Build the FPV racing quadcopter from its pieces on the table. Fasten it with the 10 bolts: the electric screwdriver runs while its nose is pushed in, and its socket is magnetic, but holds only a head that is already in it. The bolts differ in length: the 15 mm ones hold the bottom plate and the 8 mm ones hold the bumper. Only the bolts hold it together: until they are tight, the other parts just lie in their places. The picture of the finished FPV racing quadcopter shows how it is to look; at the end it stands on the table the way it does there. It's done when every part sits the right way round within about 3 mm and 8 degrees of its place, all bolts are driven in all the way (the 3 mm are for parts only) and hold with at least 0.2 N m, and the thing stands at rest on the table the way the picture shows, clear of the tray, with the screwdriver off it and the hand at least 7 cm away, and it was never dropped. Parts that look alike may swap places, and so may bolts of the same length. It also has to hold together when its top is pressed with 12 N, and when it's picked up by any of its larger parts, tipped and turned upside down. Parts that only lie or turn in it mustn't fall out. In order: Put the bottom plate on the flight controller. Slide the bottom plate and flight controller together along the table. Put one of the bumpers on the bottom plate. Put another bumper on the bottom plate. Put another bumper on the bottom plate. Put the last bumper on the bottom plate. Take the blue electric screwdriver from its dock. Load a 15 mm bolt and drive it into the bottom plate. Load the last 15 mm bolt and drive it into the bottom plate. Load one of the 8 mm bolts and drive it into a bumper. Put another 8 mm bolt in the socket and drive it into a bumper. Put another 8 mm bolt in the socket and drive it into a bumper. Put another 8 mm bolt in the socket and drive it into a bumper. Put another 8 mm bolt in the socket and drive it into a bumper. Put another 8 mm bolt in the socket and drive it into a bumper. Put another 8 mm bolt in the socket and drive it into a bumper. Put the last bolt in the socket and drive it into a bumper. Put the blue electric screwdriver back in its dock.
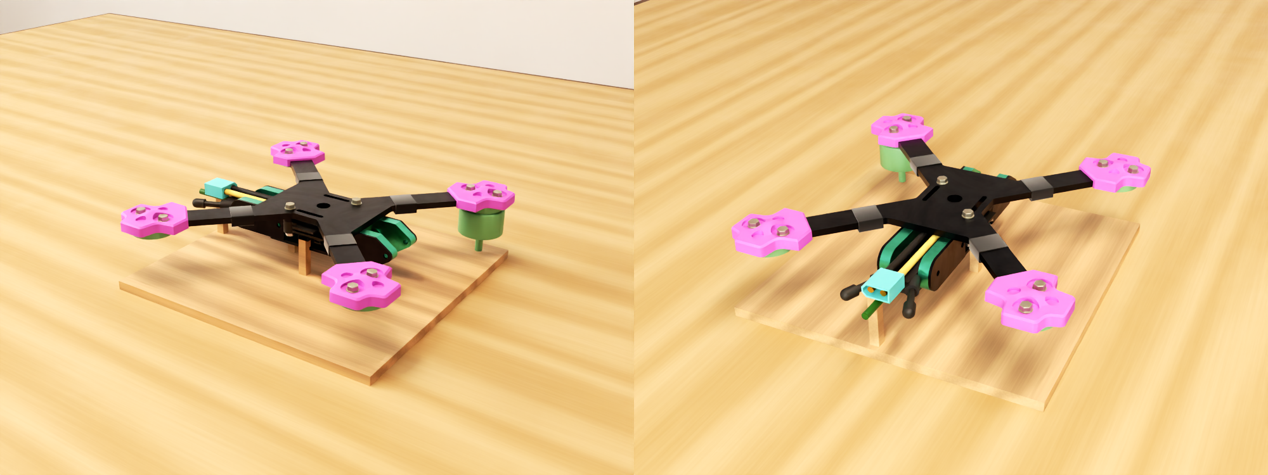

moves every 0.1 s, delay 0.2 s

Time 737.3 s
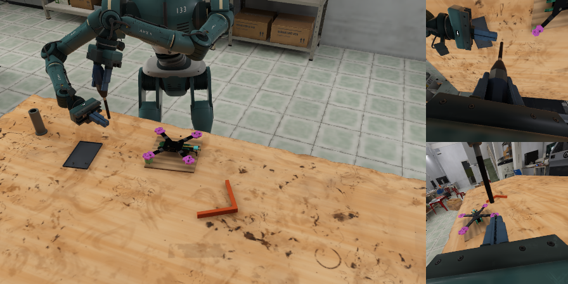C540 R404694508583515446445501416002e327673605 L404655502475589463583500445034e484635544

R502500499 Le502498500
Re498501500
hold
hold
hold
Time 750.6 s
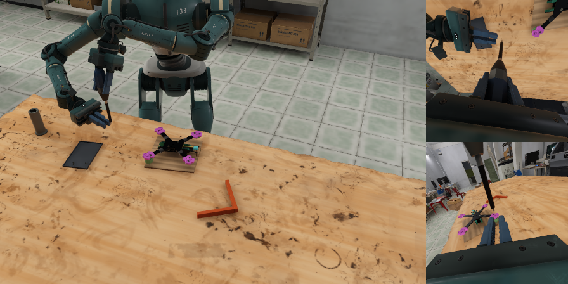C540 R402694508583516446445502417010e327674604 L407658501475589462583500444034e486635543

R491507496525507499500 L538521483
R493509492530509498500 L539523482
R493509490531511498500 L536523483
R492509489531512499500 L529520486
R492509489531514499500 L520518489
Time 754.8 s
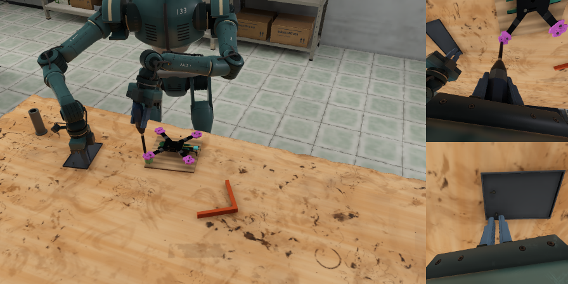C540 R383725491501600500495500600010e346659557 L436681487475589463583500445034e513652542

hold
hold
hold
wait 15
R499500501500501500500
R496501501500503501500
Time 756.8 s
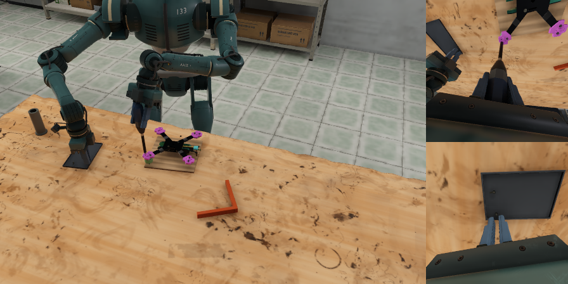C540 R383725491501600500495500600010e346659557 L436681487475589463583500445034e513652542

R493502500500505501500
R492502500500505500500
R494502500500504500500
R497503500
R499504500
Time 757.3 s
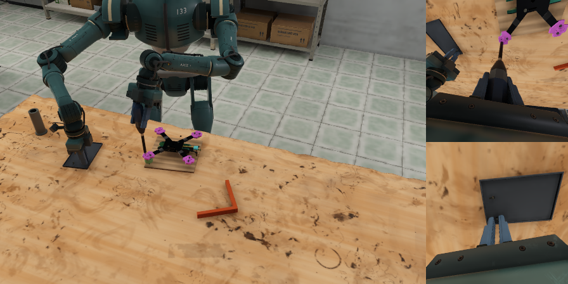C540 R380726491501600500502500600010e346659557 L436681487475589463583500445034e513652542

R500505500
R500504500
hold
hold
R501500500500501500490
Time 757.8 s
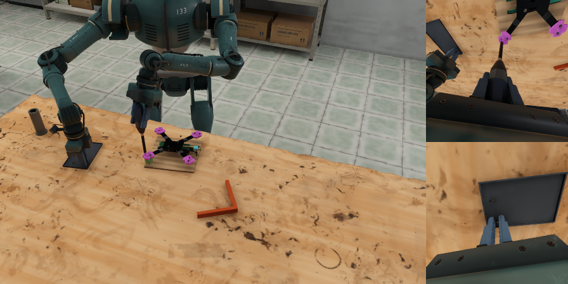C540 R380728491500600500502500600010e346660557 L436681487475589463583500445034e513652542

hold
hold
hold
R499499501
R499496501
R497493501
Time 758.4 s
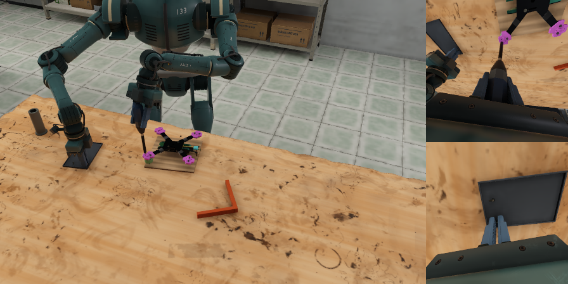C540 R380728491500600500503500600006e346660557 L436681487475589463583500445034e513652542

R494494503
R492498505
R492501505
R493503504
R496505503
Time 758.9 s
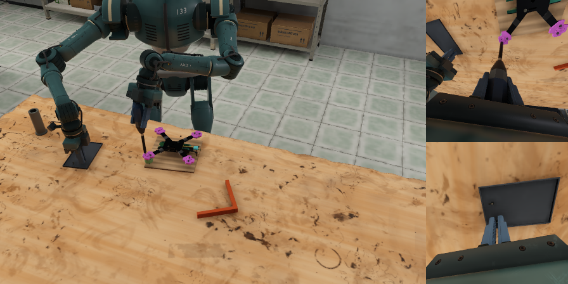C540 R377726492500600500503500600006e344659559 L436681487475589463583500444034e513652542

R499506501500500500514
R500504500499500500504
R501500500
R503497500
R507495499
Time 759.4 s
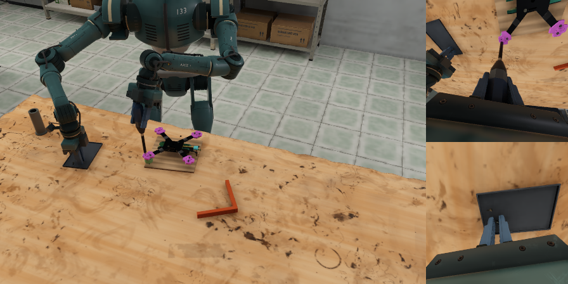C540 R376728493501600499503501600011e342660560 L436681487475589463583500445034e513652542

R509495499
R508495500
hold
hold
hold
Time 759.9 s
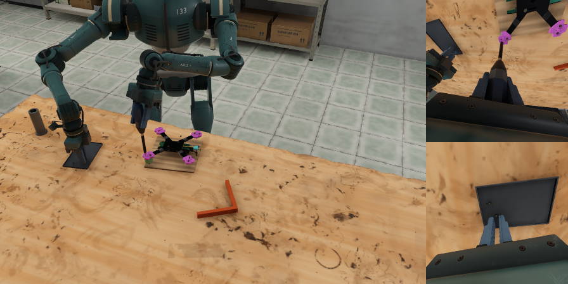C540 R379726493500600499503501600010e343659559 L436681487475589463583500445034e513652542

hold
R500500500
hold
hold
hold
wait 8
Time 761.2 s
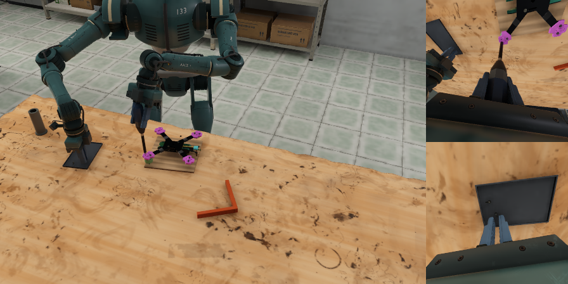C540 R379726493501600499503501600010e343659559 L436681487475589463583500445034e513652542

hold
hold
hold
hold
hold
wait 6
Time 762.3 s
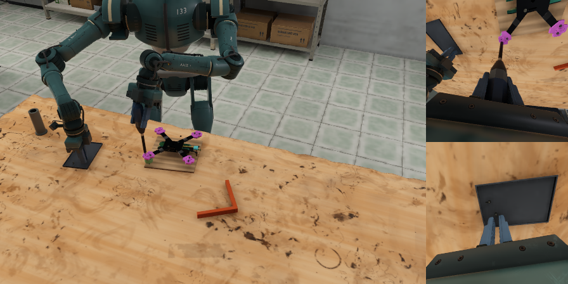C540 R379726493501600499503501600010e343659559 L436681487475589463583500445034e513652542

hold
hold
hold
hold
hold
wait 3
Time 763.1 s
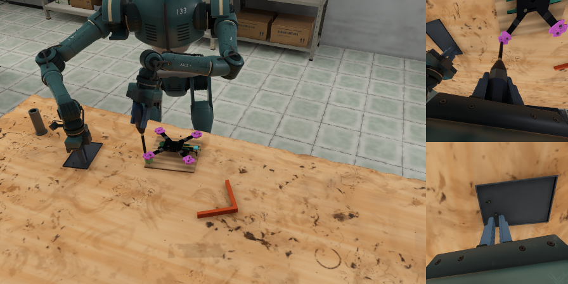C540 R379726493501600499503501600010e343659559 L436681487475589463583500445034e513652542

hold
hold
hold
hold
hold
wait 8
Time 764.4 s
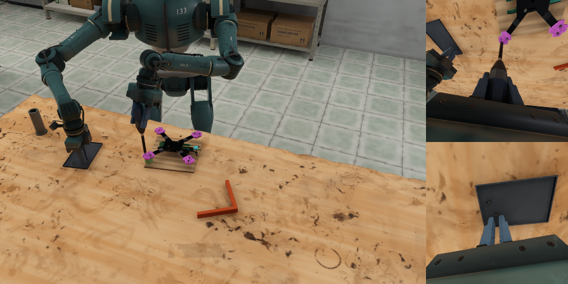C540 R379726493501600499503501600010e343659559 L436681487475589463583500445034e513652542

hold
hold
hold
hold
hold
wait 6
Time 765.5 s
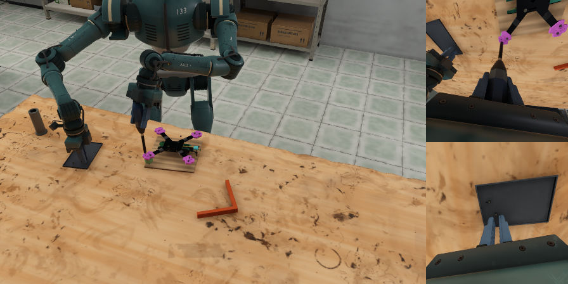C540 R379726493501600499503501600010e343659559 L436681487475589463583500445034e513652542

hold
hold
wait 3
R500501500 L500499501
R500504500501501500500
R499506500 L500500502
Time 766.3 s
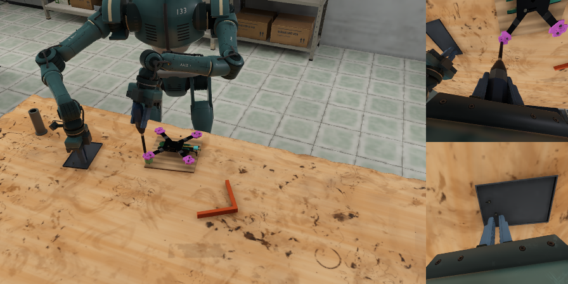C540 R379726493501600499503501600010e343659559 L436681487475589463583500445034e513652542

R499505500 L499500502
R500503500500500500490 L499501502
R500502500
L500502501
L500502501
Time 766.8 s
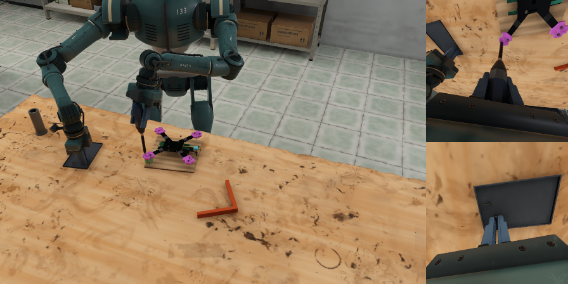C540 R379728493501600500504500600003e344660559 L435682488475589463583500444034e513653542

L500502501
L500502500
L500502500
hold
L500500500
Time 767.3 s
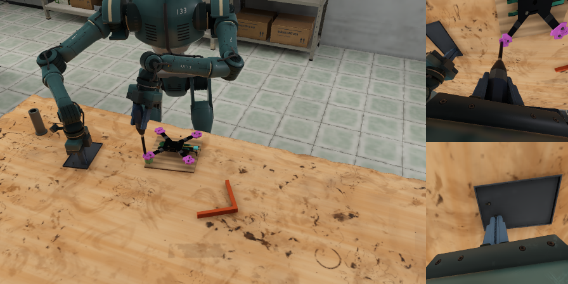C540 R379728493500600500504500600002e344660559 L436683488475589462583500445034e513654542

hold
hold
L500499501
hold
hold
hold
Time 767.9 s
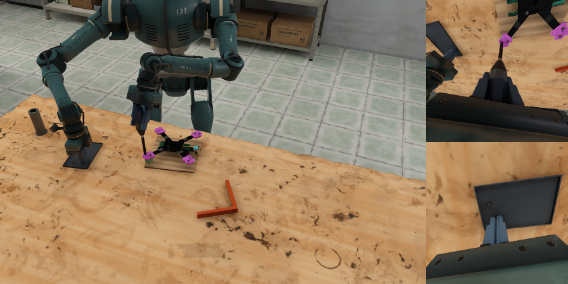C540 R379728493500600500504500600002e344660559 L436684488475589462583500445034e513654542

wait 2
L500502500
L500504500
L500504500
L500505501
L500505500
L500505500
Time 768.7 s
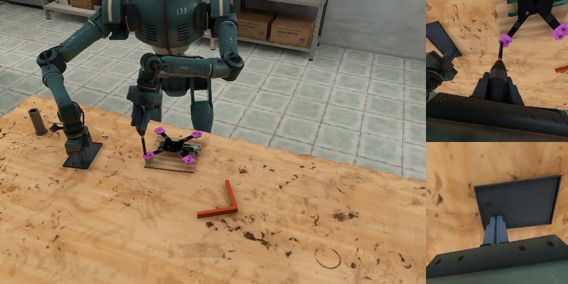C540 R379728493501600500504500600002e344660559 L436684488475589462583500444034e514655543

hold
hold
L500505500
hold
L501505501
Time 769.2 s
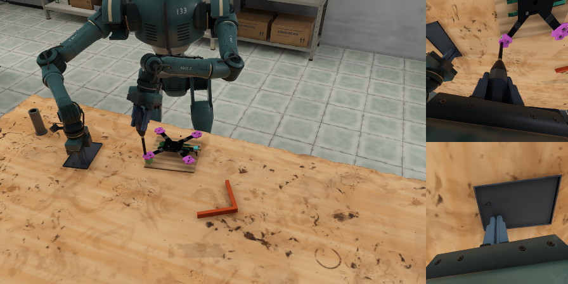C540 R379728493500600500504500600002e344660559 L436685488475589462583500445034e514655543

hold
hold
hold
L500506501
hold
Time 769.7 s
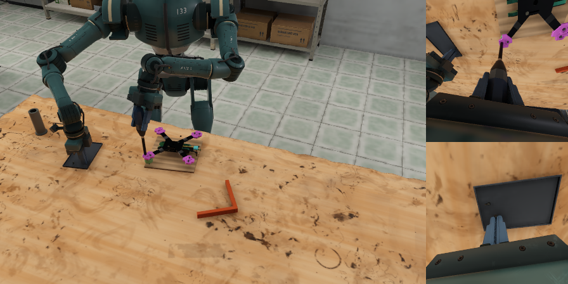C540 R379728493500600500504500600002e344660559 L436685488475589462583500444034e514655543

hold
hold
hold
hold
L501506500
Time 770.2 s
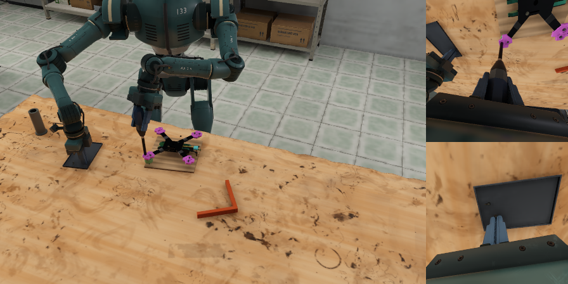C540 R379728493500600500504500600002e344660559 L436685488475589461583499445034e514655543

hold
hold
hold
hold
hold
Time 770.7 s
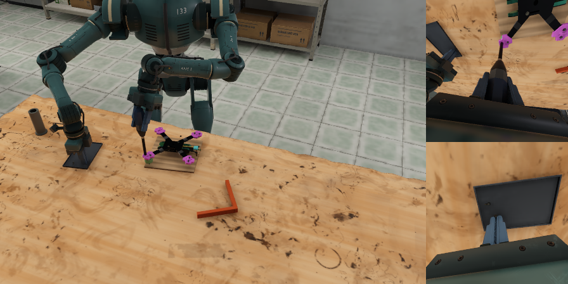C540 R379728493500600500504500600002e344660559 L436685488475589462583500444034e514655543

L500506501
hold
hold
hold
hold
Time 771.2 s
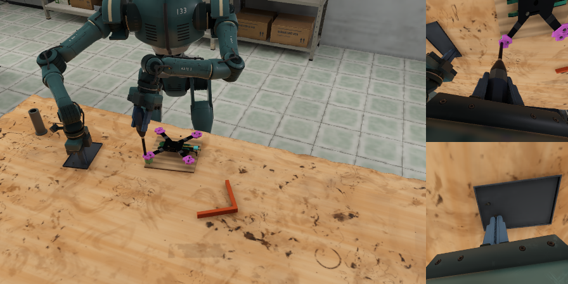C540 R379728493500600500504500600002e344660559 L436685488475589461583500445034e514655543

hold
hold
L501506500
hold
hold
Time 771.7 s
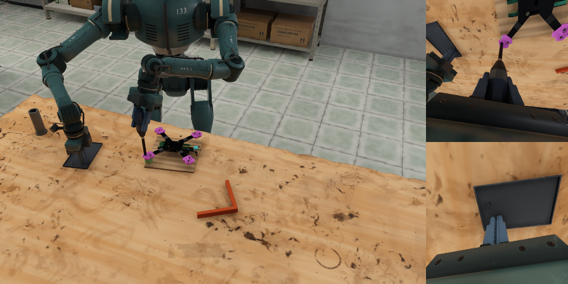C540 R379728493500600500504500600002e344660559 L436686488475589461584500445034e514656543

hold
hold
Le476544514
hold
hold
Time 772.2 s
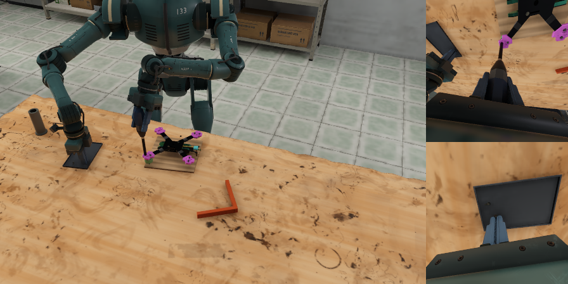C540 R379728493501600500504500600002e344660559 L436686488475589462583500445034e514656543

L501505500
hold
hold
hold
hold
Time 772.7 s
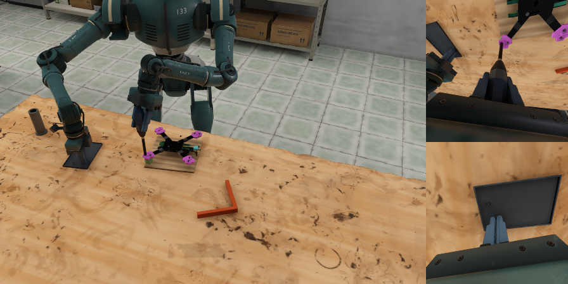C540 R379728493500600500504500600002e344660559 L436686488475589462583500445034e508666546

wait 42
R500497500 L500505500
R500491500 L500504500
R501484499497495498500 L499502501501500498500
R502481500494486495500 L497501502499500497500
R503480501490477492500 L491502506495500492500
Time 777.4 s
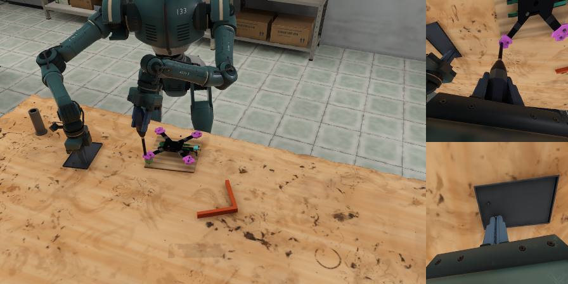C540 R379725493501600499503501600002e343659560 L436685488475589462583499444034e508666546

R505481502488472490500 L483502510491501485500
R506483503486470491500 L479504513489500481500
R506482503483469491500 L479507514488500481500
R507482502482469492500 L485505512490500486500
R507482501480470494500 L492501507495500492500
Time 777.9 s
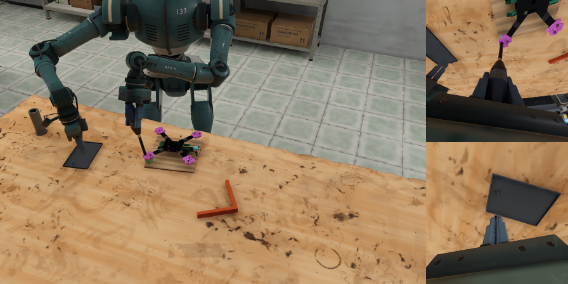C540 R382715494521596482459525587002e332655571 L428686493497586448579470447034e495661545

R507482502479471495500 L497490502501500499500
R506481503477472495500 L500476499504500505500
R507482504476473496500 L501465498506500510500
R507483505475474497500 L503459497508500512500
R507485507474474498500 L504456496509500513500
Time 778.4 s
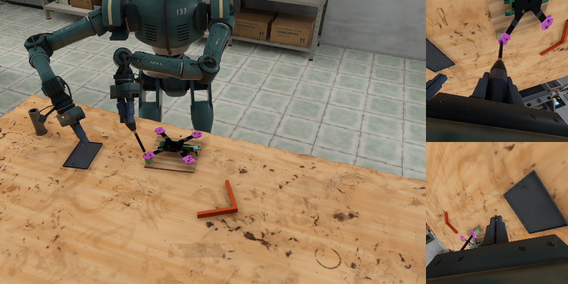C540 R385704495546581464427558536002e324653583 L425681495502584446578465448034e493657545

R508487508473475498500 L503457495508500513500e509475493
R508491510471478499500 L499460497508500512500e508472493
R508495512471482501500e494496518 L494466501506500510500e503474496
R508496512471484502500 L486475505504500507500e497478499
R508496512471486502500 L478486509502500504500e490482501
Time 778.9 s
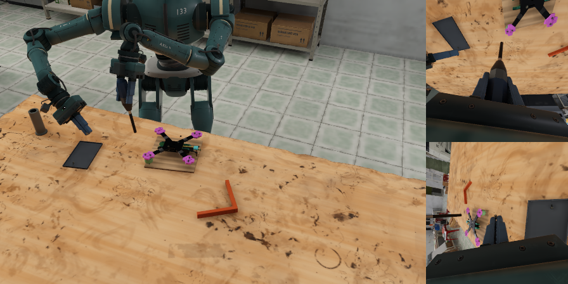C540 R390697500567558453427561470002e320651594 L425658493481590460583493444034e496645542

R509498512472488502500 L472495512501500502500e485485502
R509497512472489502500 L469497513e482484504
R509495512472490502500e502515515 L467497515e479482505
R510495510473491502500 L470499514
R512497507474492502500 L479505510
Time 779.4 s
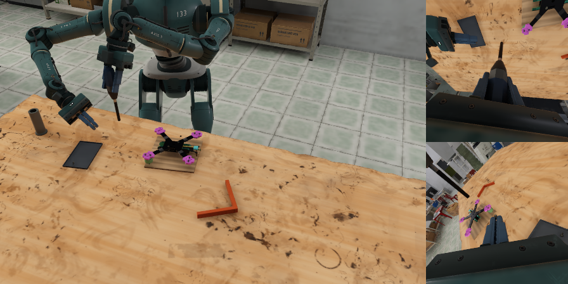C540 R394696507576535446435534432002e319655601 L413653498476590463583500444034e489637543

R516500501480495502500 L490509505
R521499494488497501500 L497504502
R521498491495498501500 L500501501
R516499491
R509500494500500500500
